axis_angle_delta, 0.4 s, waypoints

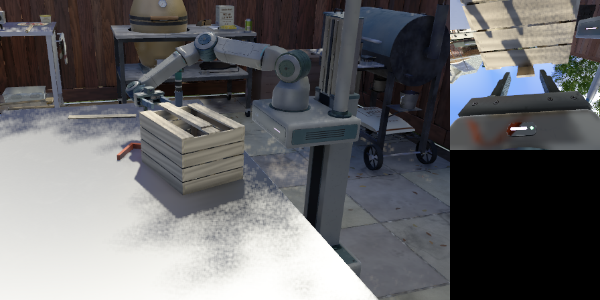R 568 -65 185, -27 96 1, -96 -27 0, 62. Base. Camera 855 1555 662, -30 -88 -37, -95 31 2

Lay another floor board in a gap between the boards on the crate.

position: -1.3 3.7 -0.2; rotation: 0.40 -0.55 -0.73 0.7
base: 0.0 0.0 0.0
